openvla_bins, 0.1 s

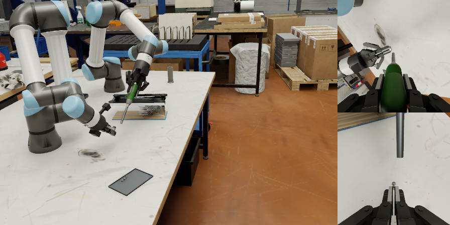R -258 88 1454, 38 41 83, 86 16 -48, 2. L -170 -103 1538, -29 91 -29, 70 41 59, 30. Camera 703, -4 -92 -38

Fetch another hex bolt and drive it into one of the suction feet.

129 124 130 129 126 128 0 127 131 127 128 128 128 0
